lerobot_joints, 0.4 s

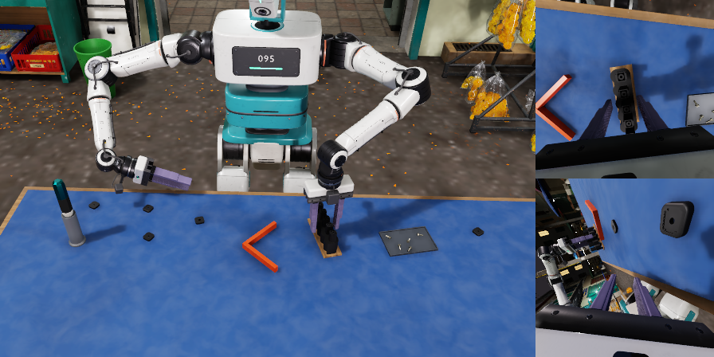R joints 8 77 -46 94 -27 66 -3, 309 -248 42, -1 94 -34, -46 -31 -83, 40. L joints 97 36 -116 94 -85 69 -109, 485 188 50, 0 0 -100, -26 97 0, 58. Torso joints 329. Base. Camera 1529 54 1082, -77 -2 -64, -4 100 1
{"right_j1.pos": 8.3, "right_j2.pos": 76.6, "right_j3.pos": -46.3, "right_j4.pos": 93.6, "right_j5.pos": -27.4, "right_j6.pos": 66.3, "right_j7.pos": -3.0, "right_grip.pos": 32, "left_j1.pos": 97.2, "left_j2.pos": 35.6, "left_j3.pos": -115.7, "left_j4.pos": 93.5, "left_j5.pos": -84.8, "left_j6.pos": 68.6, "left_j7.pos": -109.2, "left_grip.pos": 45, "t1.pos": 329.1, "forward.pos": 0.0, "left.pos": 0.0, "turn_left.pos": 0.0}

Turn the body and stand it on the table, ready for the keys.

{"right_j1.pos": 8.3, "right_j2.pos": 76.7, "right_j3.pos": -46.2, "right_j4.pos": 93.6, "right_j5.pos": -27.3, "right_j6.pos": 66.3, "right_j7.pos": -3.0, "right_grip.pos": 32, "left_j1.pos": 95.6, "left_j2.pos": 35.2, "left_j3.pos": -116.2, "left_j4.pos": 92.7, "left_j5.pos": -86.1, "left_j6.pos": 67.0, "left_j7.pos": -109.0, "left_grip.pos": 45, "t1.pos": 329.1, "forward.pos": 0.0, "left.pos": 0.0, "turn_left.pos": 0.0}
